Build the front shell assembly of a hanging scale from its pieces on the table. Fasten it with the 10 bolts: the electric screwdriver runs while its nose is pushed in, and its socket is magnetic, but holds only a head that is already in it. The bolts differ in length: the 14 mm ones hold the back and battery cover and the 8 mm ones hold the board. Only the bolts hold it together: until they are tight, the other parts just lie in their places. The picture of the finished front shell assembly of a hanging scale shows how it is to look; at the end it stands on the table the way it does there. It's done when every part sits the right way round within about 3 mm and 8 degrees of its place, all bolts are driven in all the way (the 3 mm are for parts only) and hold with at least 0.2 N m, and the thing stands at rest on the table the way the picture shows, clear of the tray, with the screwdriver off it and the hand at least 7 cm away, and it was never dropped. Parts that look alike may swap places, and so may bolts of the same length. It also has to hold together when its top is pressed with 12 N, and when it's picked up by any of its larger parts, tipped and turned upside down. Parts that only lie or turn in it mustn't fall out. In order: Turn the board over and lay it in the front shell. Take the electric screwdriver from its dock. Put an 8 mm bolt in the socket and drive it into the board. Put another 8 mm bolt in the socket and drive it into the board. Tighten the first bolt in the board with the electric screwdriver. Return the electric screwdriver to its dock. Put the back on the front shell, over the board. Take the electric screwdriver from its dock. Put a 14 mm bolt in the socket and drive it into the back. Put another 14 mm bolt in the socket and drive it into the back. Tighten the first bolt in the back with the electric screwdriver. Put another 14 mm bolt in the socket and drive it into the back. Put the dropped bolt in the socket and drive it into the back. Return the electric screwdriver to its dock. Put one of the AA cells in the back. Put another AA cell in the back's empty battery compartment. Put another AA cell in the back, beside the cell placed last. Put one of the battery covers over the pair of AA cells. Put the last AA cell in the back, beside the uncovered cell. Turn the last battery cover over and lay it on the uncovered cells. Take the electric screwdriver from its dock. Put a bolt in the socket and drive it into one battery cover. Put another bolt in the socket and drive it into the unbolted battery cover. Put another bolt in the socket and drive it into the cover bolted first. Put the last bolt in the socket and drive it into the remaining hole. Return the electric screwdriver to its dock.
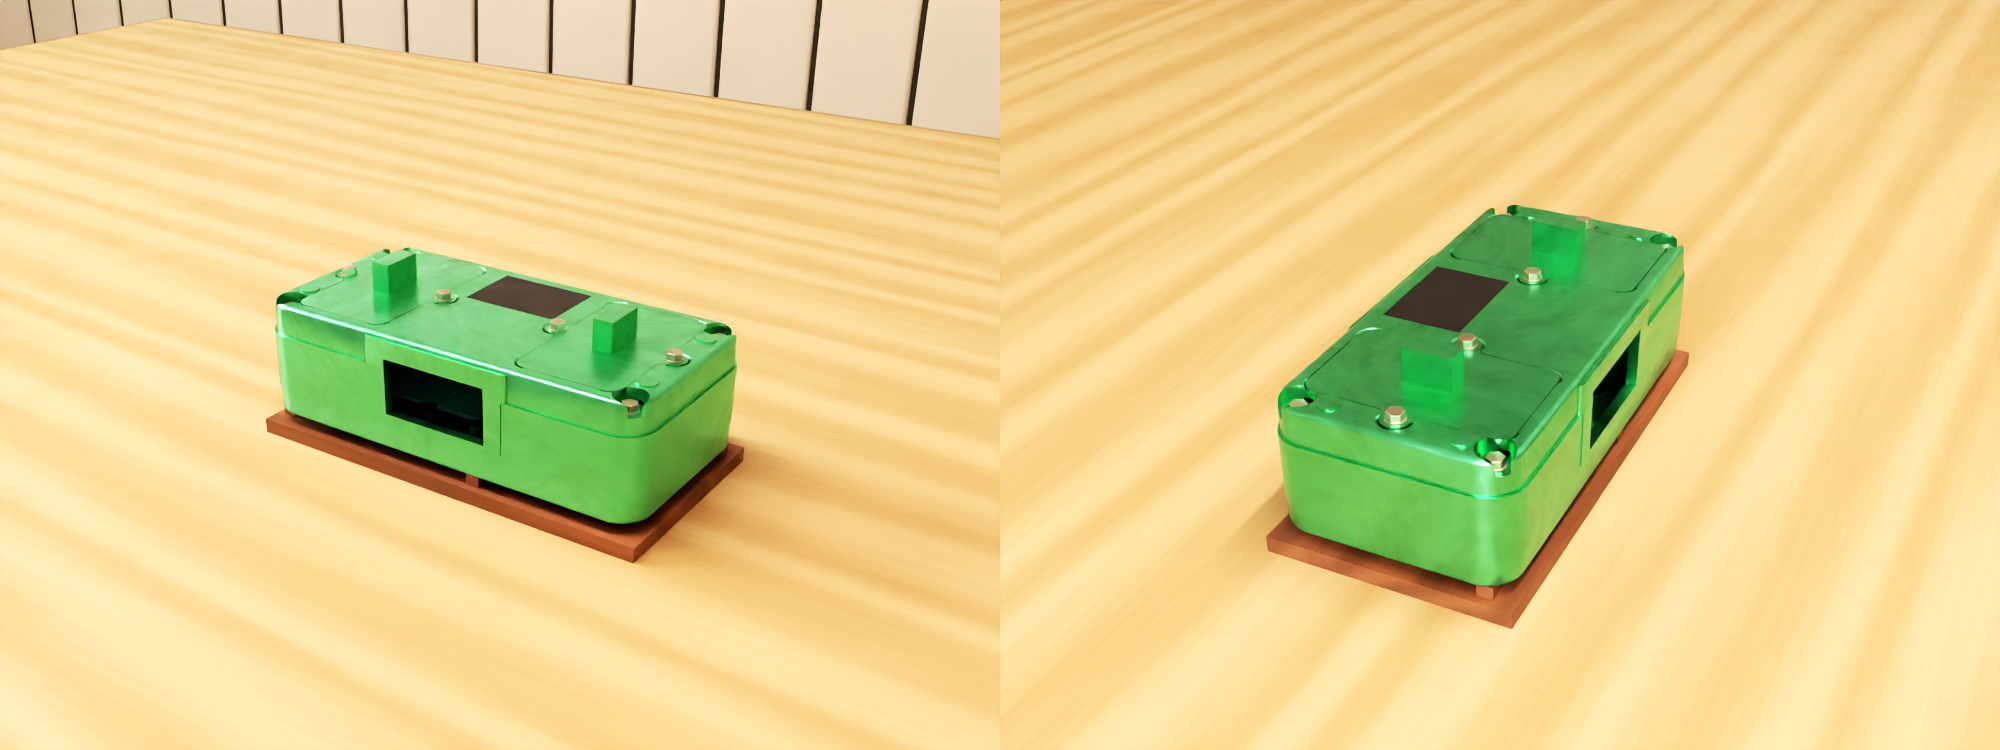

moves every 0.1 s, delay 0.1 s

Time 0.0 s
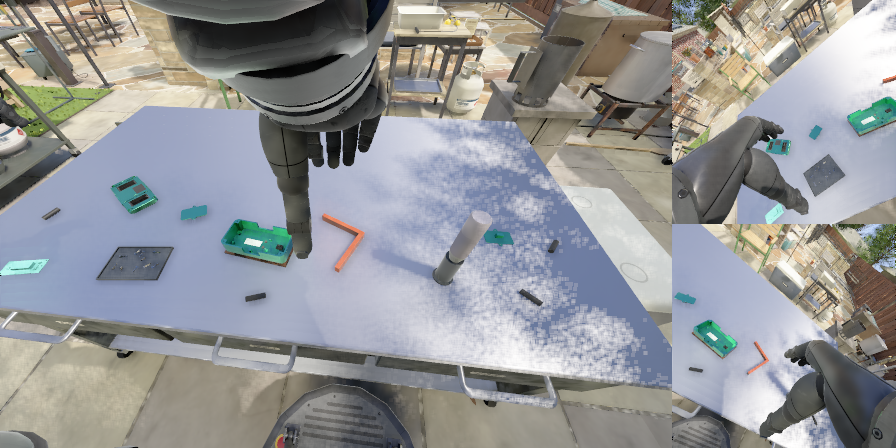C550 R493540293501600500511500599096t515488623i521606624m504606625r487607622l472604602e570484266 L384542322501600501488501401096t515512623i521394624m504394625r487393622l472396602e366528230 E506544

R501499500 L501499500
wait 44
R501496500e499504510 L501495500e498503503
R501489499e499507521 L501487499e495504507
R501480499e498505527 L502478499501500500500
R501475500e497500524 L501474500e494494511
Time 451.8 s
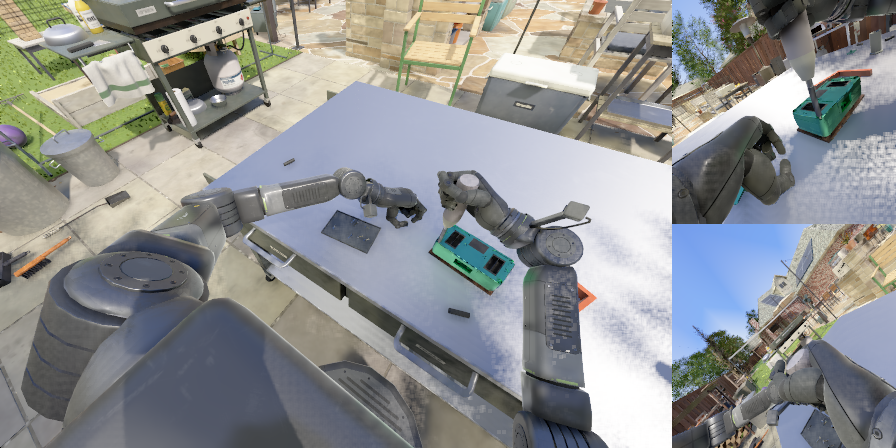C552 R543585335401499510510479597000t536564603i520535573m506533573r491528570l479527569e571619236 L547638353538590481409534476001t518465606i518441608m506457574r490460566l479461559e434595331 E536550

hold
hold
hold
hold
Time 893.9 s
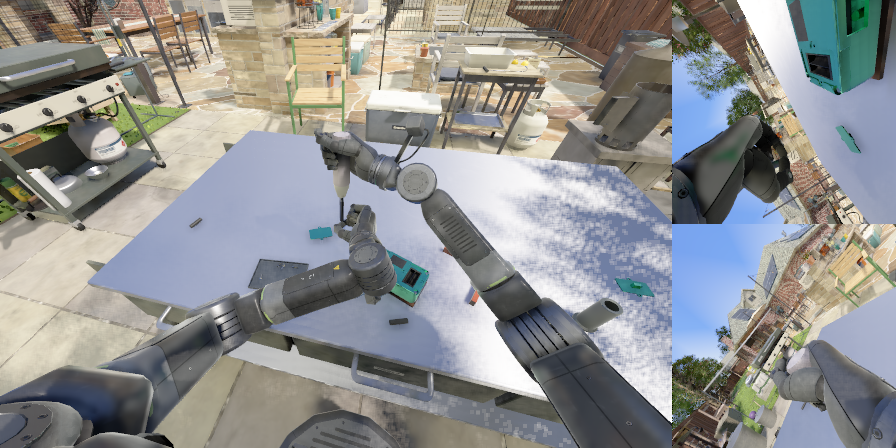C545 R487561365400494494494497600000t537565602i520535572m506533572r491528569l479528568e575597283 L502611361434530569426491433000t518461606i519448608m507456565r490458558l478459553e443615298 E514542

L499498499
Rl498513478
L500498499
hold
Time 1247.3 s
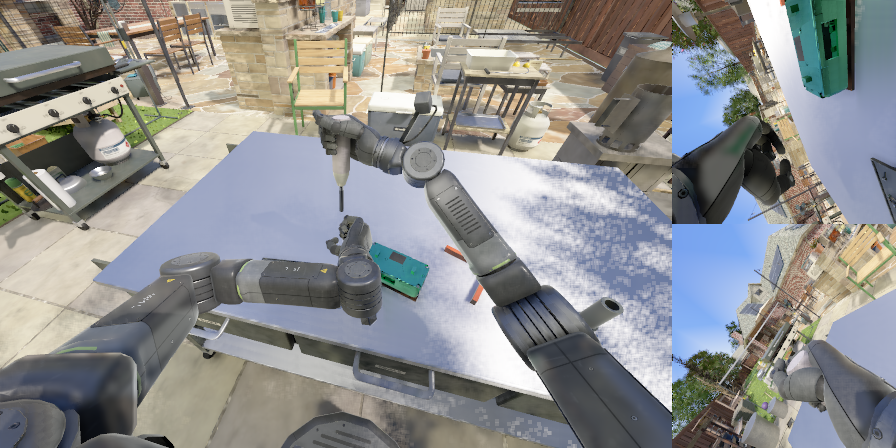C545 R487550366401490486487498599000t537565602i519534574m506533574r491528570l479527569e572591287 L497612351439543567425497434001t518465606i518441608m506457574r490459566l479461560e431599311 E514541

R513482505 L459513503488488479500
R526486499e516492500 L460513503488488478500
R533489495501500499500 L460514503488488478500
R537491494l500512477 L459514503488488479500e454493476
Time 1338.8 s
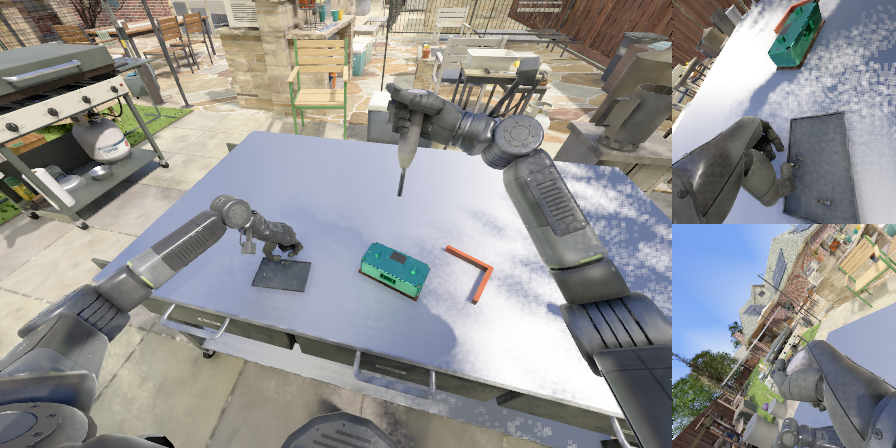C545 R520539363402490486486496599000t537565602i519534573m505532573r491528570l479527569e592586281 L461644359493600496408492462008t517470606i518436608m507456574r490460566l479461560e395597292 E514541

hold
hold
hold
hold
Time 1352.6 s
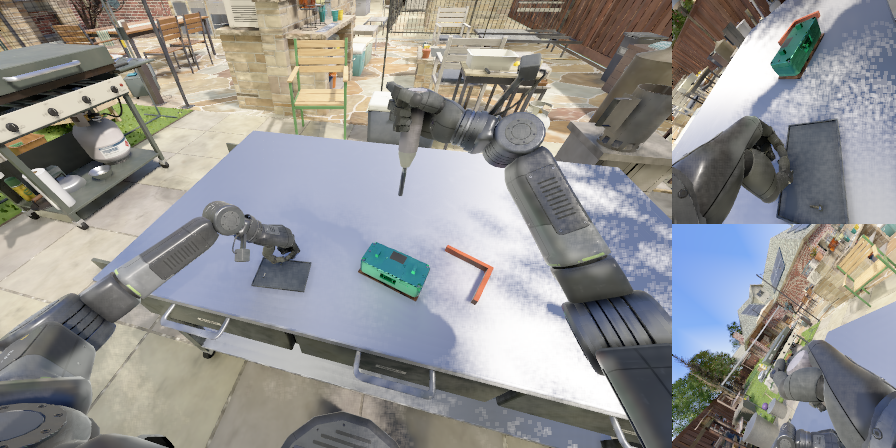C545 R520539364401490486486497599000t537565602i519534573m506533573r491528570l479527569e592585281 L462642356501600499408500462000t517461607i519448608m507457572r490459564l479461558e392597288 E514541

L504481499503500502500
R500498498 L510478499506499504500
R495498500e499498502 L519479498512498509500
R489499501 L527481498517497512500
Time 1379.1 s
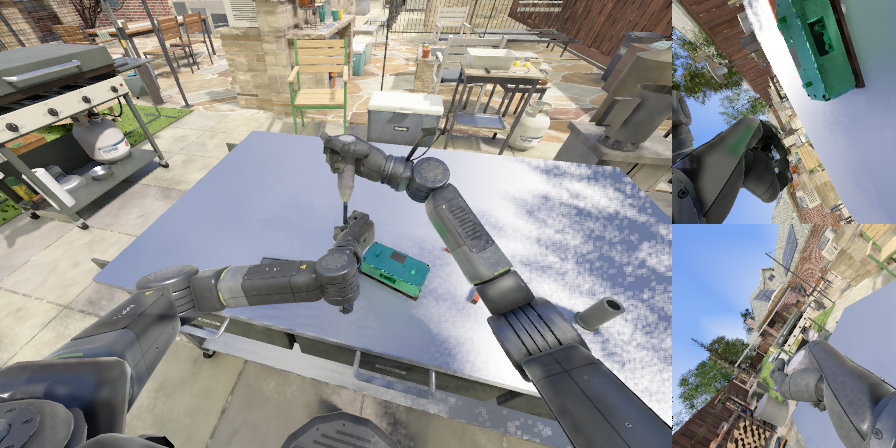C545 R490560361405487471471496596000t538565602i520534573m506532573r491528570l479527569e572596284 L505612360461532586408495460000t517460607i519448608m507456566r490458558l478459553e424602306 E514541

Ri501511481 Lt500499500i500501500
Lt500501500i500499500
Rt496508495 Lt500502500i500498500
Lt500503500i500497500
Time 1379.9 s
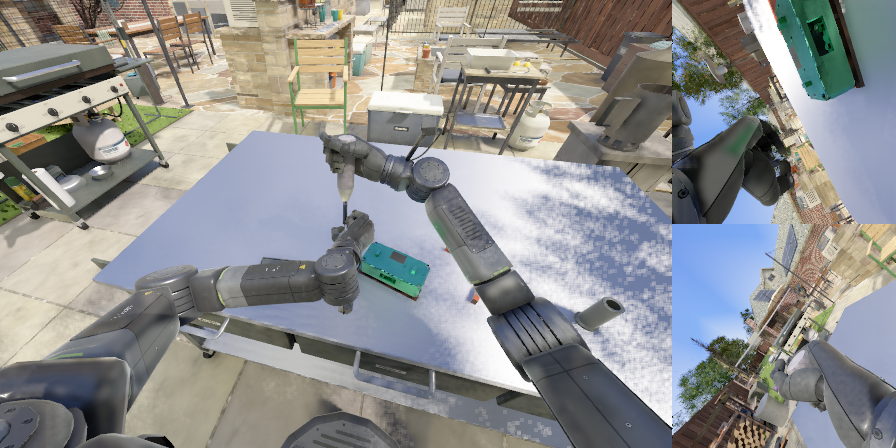C545 R490560360405487471471496596000t537565602i519534573m505532573r491528570l479527569e572596284 L504612359461532586408495460002t517466607i519441608m507456569r490459562l478459555e424602306 E514541

Lr500500502
Lm500500502r500500502
Ll501502502
Lr500500501
Ll501500501
Rt497508495 Ll500500501
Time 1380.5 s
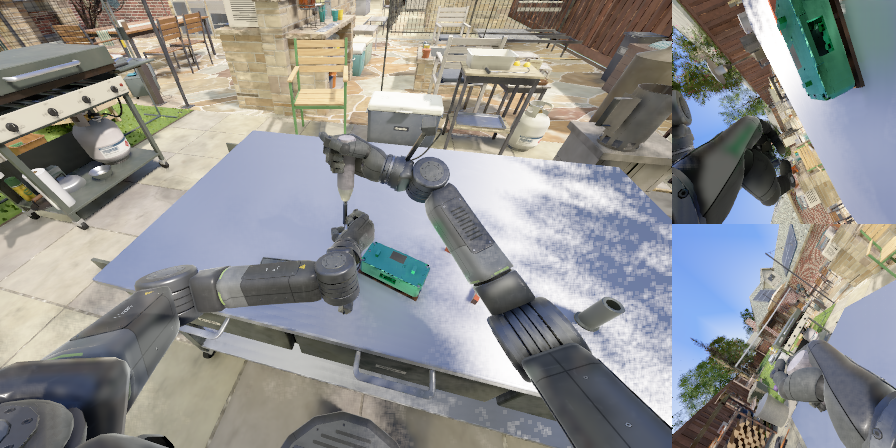C545 R490560361405487471471496596000t537565602i519534573m505532573r491528570l479527569e572596284 L504612359461532586408495460003t518466607i519440608m506456574r490460565l478461558e424602306 E514541

hold
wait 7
Ri503511480
hold
hold
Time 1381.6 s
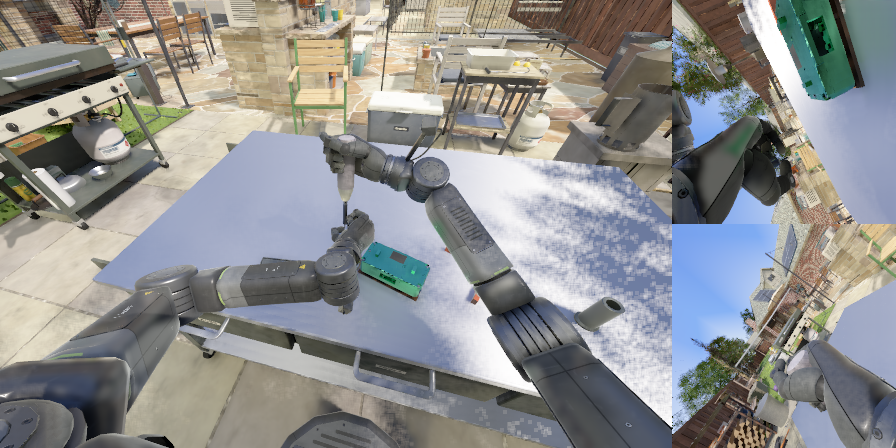C545 R490560361405487471471496596000t537565602i520534573m505532573r491528570l479527569e572596284 L504612359461532586408495460003t518466607i519440608m506456574r490460566l478461560e424602306 E514541

hold
Rt497508494
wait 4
Rt497507496
Ri502511480
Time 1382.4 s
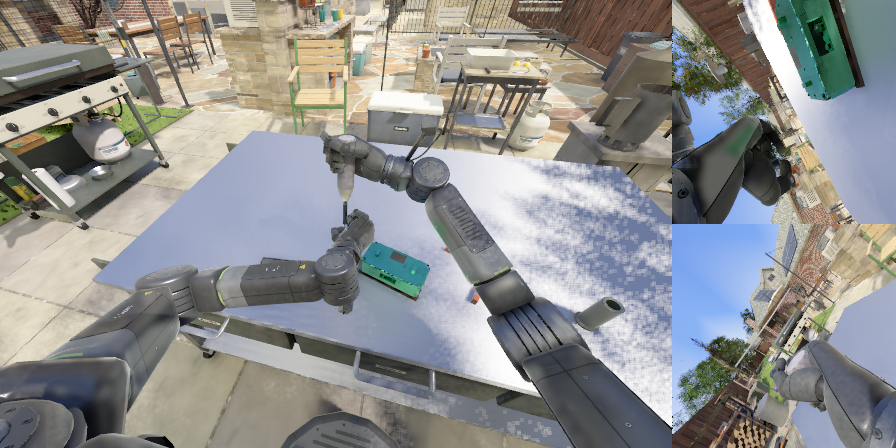C545 R490560361405487471471496596000t537566601i520534573m506532573r491528570l479527569e572596284 L504612359461532586408495460003t518466607i519440608m506456574r490460566l478461560e424602306 E514541

hold
hold
Rt497507497
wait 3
Rt496508495
R501493499
R500487500
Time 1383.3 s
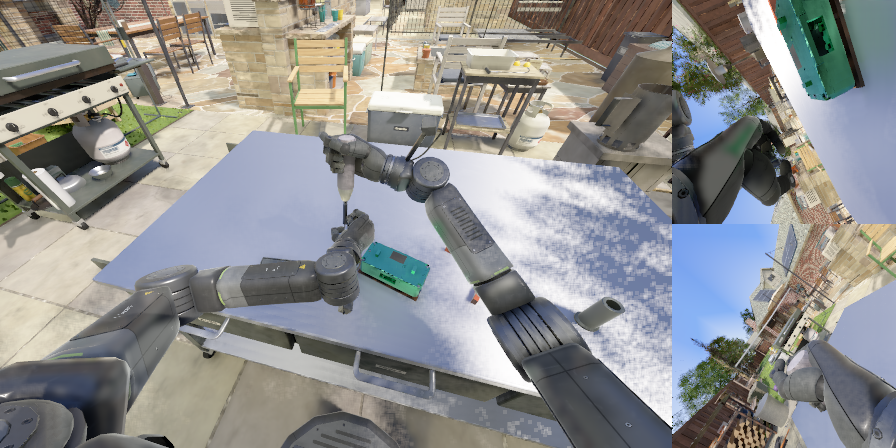C545 R490560361405487471471496596000t537565602i520534573m505532573r491528570l479527569e572596284 L504612359461532586408495460003t518466607i519440608m506456574r490460566l478461560e424602306 E514541

R499480504e501484509
R498476508
R501476511 L501501497
R506481508501502499500 L502503495
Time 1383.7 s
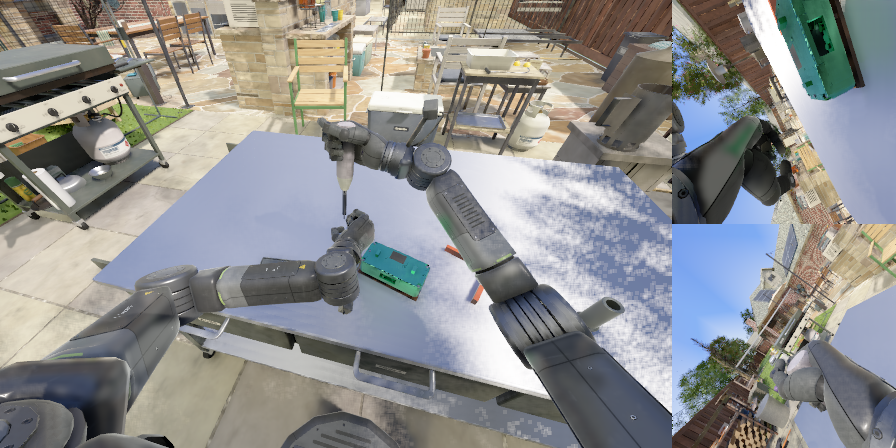C545 R490553363405487471471496596000t537565602i520534573m505532573r491528570l479527569e571592287 L504612359461532586408495460003t518466607i519440608m506456574r490460566l478461560e424602306 E514541

R520497496503504498500 L503500487500498501500
R535515482504505499500 L504495480501495501500
R544527472504506499500 L502492478501490502500e521506501
R545528470504506499500 L497492482500485502500t500498499i500501499
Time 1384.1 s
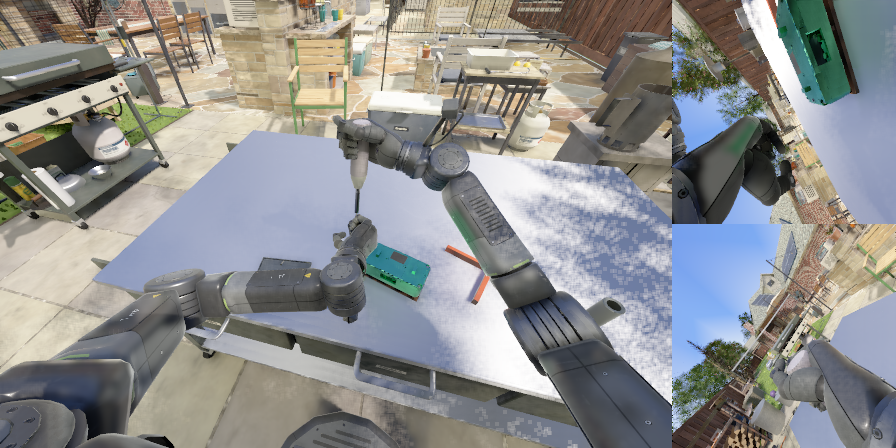C545 R499555361404489476476493597000t537565602i520534573m505532573r491528570l479527569e577593284 L505612354457532584410494456003t518466607i519440608m506456574r490460566l478461560e427604306 E514541

R543528470504505499500e533529461 L496493488497484499500i500503498l501500499
R541529472504505500500 L499496493493488495500t500497498i500504498m500500497r500500497l501500497
R541530471504505499500 L505497501488494488500
R541528472504505499500 L511499507484500483500t500500501i500499501m500500501r500500501l500500501
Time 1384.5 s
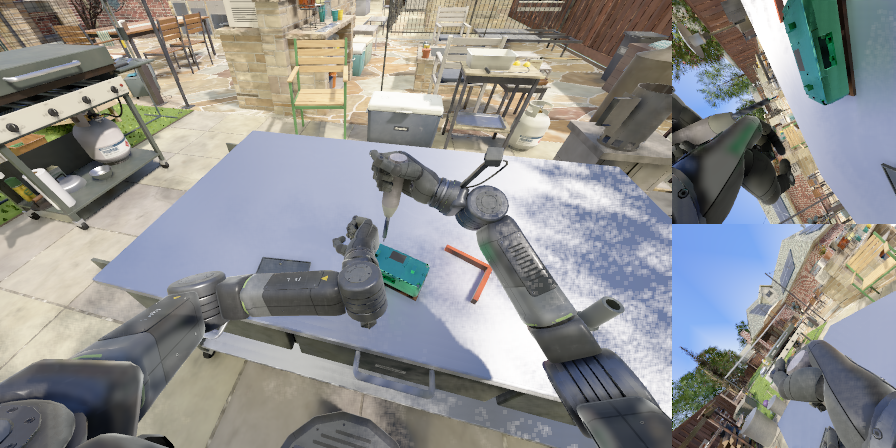C545 R516567350402490484485488598000t537565602i520534573m505533573r491528570l479527569e589605269 L504610350443538573420494441000t518464605i519443607m506456572r490460564l479461558e435606306 E514541

R534526477503504499500e515517463 L514501511482503479500r500500502l500500502
R522523484502502500500 L515502512483504479500r500500502
R510518491t497508495i501511481 L515502512483504479500m500500501r500500501l500500501
R502514497501500499500 L515503511483505478500
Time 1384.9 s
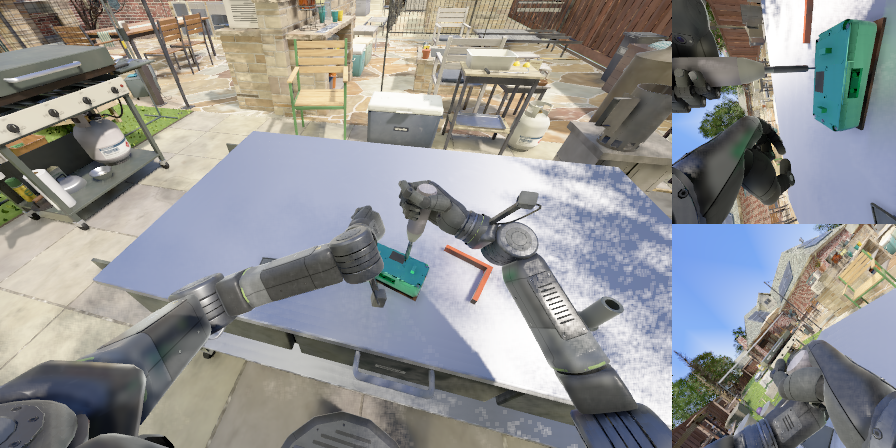C545 R527576343401491489490485598000t537565602i520534573m505533573r491528570l479527569e595613254 L509612354458565563417501444000t518464607i519442608m506456574r490460565l479461559e436608305 E514541

R499506499 L514502511483505478500
R499502499 L512503511482504478500
L512503511482504479500
Ri502511481 L512504511483504479500
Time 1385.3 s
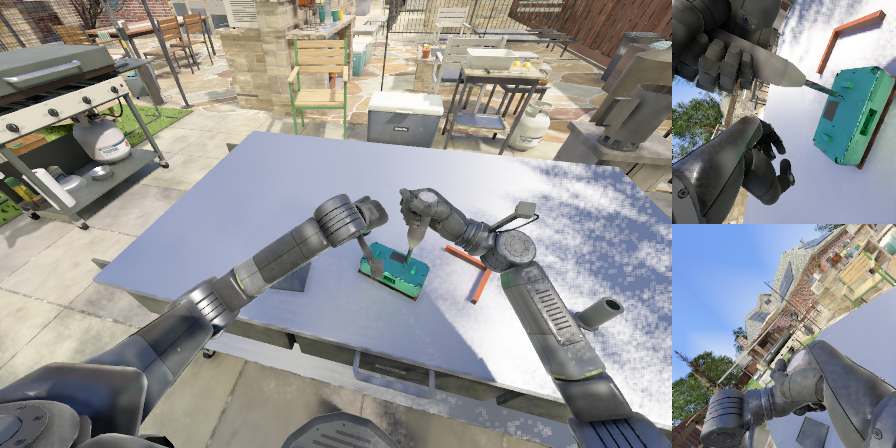C545 R528580342401491489490484598000t537565602i519534573m505533573r491528570l479527569e594615252 L516614358484588545416512447000t518464607i519441608m506456574r490460566l479461560e436609304 E514541

L512504512483504479500
L512505513483504478500
L513505513483504479500
L513506512484504480500
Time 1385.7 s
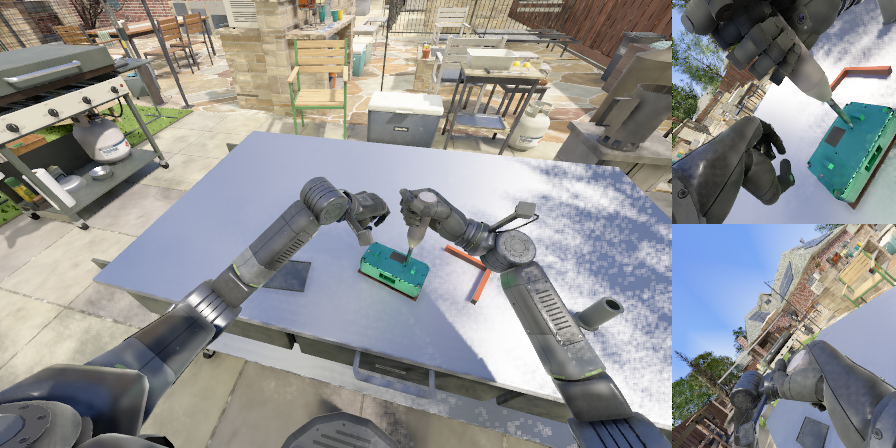C545 R528581342401491489490485598000t537565602i519534573m505533573r491528570l479527569e594615252 L523617363517597519419524447000t518464607i519441608m506456574r490460566l479461560e437610303 E514541

L512505510486503482500
L509504508488502485500
L506502505492502490500
L503501503495501494500
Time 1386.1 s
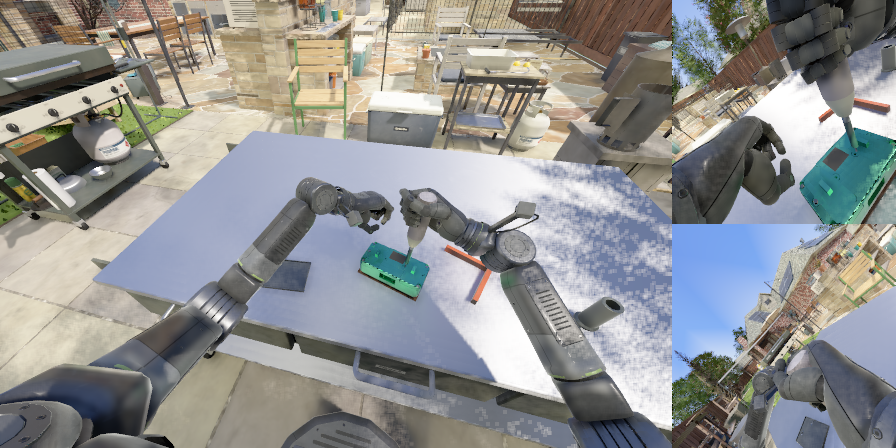C545 R528581342401491489490485598000t537565602i519534573m505533573r491528570l479527569e594615251 L529619366539592499423532445000t518464607i519441608m506456574r490460566l479461560e440611302 E514541

L502500500498501497500
hold
hold
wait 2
Rr498514481
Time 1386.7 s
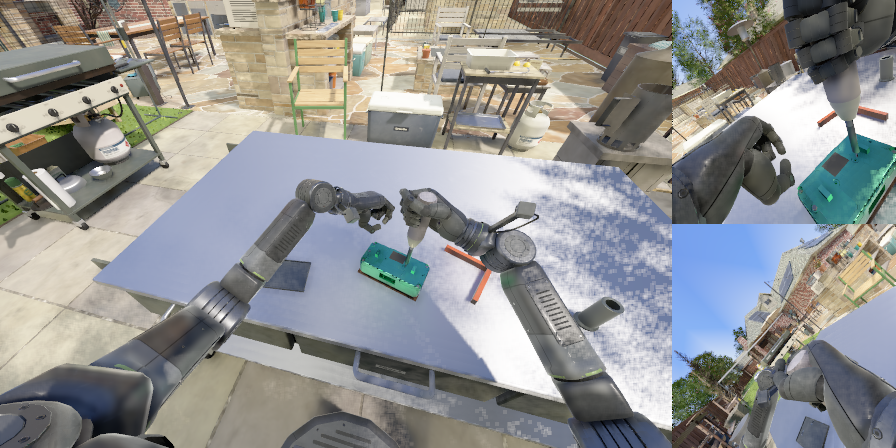C545 R528581342401491489490485598000t537565602i519534573m505533573r491528570l479527569e594615251 L530619366542591496424533445000t518464607i519441608m506456574r490460566l479461560e441611302 E514541

Ri503511480
hold
hold
hold
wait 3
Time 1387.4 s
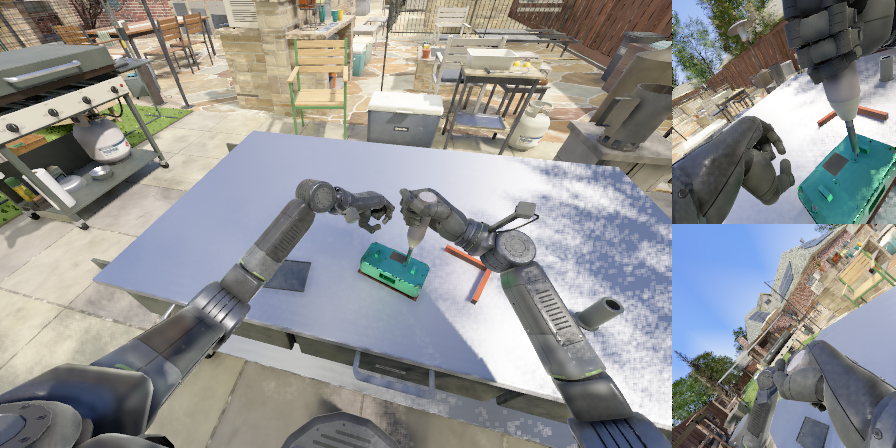C545 R528581342401491489490485598000t537565602i520534573m505533573r491528570l479527569e594615251 L530619366542591496424533445000t518464607i519441608m506456574r490460566l479461560e441611302 E514541

hold
hold
hold
Ri502511481
hold
hold
hold
hold
Rm499510483
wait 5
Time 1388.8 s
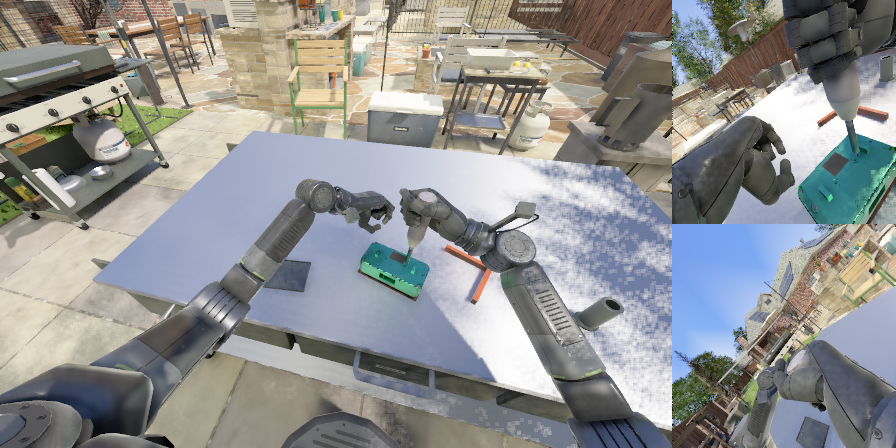C545 R528581342401491489490485598000t537565602i519534573m505533573r491528570l479527569e594615251 L530619366542591496424533445000t518464607i519441608m506456574r490460566l479461560e441611302 E514541

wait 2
R499499499i502511480
R499501500m500510483
R499502501
R500502501
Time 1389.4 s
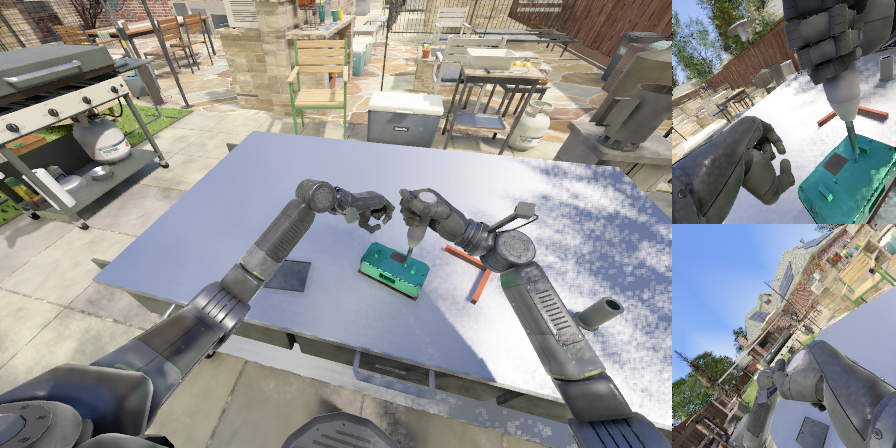C545 R528581342401491489490485598000t537565602i519534573m505533573r491528570l479527569e594615251 L530619366542591496424533445000t518464607i519441608m506456574r490460566l479461560e441611302 E514541

R499502500
R499502499
R499501499
R500501499
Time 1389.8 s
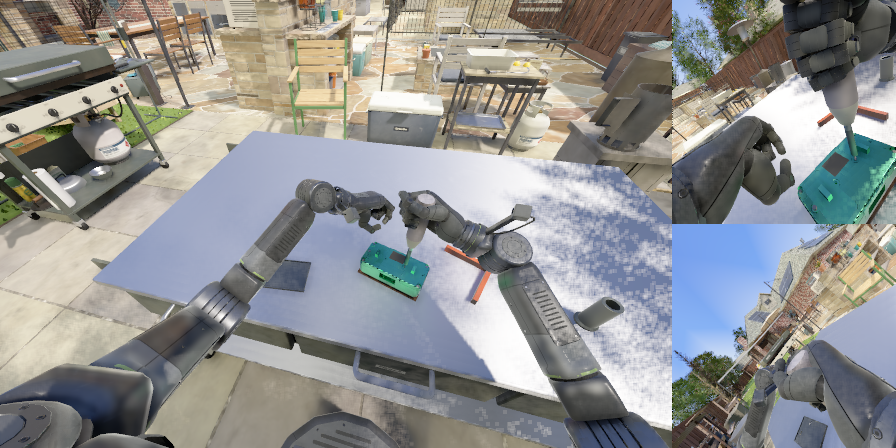C545 R528583342401491489490485598000t537565602i519534573m505533573r491528570l479527569e593616251 L530619366542591496424533445000t518464607i519441608m506456574r490460566l479461560e441611302 E514541

R500501499
R499501499l499511478
R499501499
R499501500
